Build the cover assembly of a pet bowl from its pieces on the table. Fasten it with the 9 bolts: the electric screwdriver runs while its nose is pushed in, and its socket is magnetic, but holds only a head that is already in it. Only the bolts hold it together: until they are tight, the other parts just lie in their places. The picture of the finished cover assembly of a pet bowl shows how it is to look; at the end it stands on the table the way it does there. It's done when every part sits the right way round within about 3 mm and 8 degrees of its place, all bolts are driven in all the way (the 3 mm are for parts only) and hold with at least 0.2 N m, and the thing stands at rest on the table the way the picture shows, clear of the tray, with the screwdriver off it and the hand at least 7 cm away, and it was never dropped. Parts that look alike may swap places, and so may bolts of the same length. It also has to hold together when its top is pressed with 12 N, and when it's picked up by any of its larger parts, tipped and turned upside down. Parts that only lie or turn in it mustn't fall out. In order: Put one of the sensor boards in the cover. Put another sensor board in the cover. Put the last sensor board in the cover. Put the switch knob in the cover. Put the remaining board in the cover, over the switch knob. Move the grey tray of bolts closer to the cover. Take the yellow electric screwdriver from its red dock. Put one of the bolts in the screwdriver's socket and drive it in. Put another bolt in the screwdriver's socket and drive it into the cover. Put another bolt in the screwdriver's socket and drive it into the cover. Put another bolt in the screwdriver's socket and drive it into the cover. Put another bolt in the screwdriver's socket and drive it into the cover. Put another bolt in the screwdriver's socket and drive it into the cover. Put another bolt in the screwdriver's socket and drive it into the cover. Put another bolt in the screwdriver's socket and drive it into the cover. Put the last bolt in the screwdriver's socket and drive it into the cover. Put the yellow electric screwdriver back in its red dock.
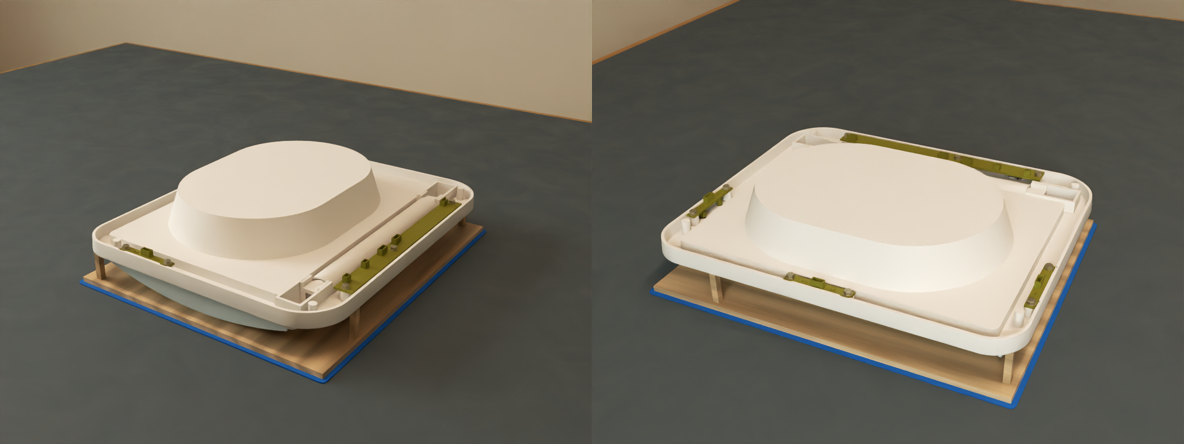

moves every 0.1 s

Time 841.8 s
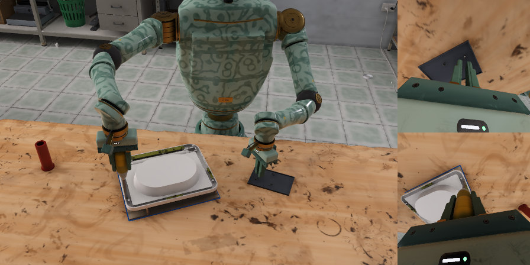C537 R445689458500600500401500486033e428632528 L557726493500600499455501589010e605684545

hold
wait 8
R500503501
R500500501
R500498501
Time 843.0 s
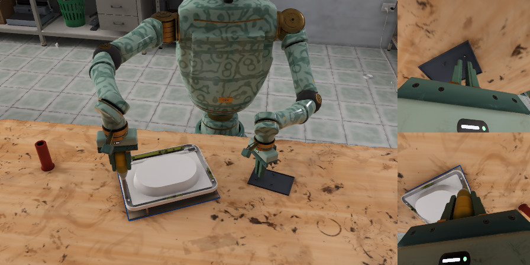C537 R445688458500600500401500487033e428632528 L557726493500600499455501589010e605684545

R500498501
hold
R500499501
hold
